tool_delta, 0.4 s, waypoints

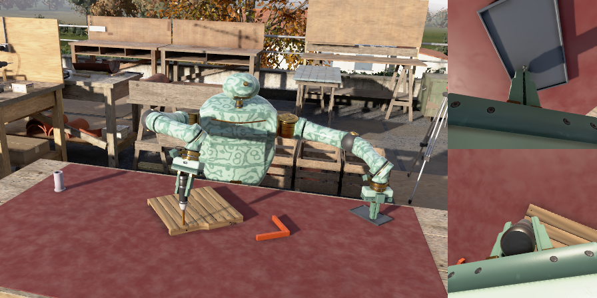R -129 659 1393, -18 92 -33, -88 0 48, 32. L 633 805 1529, 0 100 0, 100 0 2, 2. Base. Camera 826, 1 33 94, 100 -3 0

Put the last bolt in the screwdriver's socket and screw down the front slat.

R498501506500500500468 L497449471508504488498 B500500500
